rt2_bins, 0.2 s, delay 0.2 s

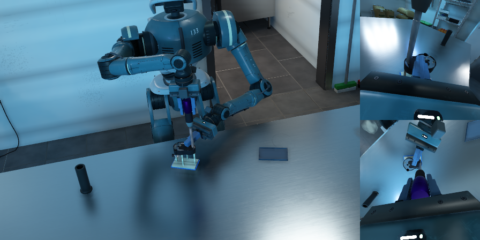R 506 -58 250, 4 2 -100, 34 94 3, 35. L 492 -72 95, 56 -80 -19, -82 -57 0, 0. Base. Camera 1921 -257 1130, -84 10 -54, 18 98 -10

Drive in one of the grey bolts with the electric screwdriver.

0 129 129 128 128 129 128 255 128 128 128 128 128 128 255 128 128 128
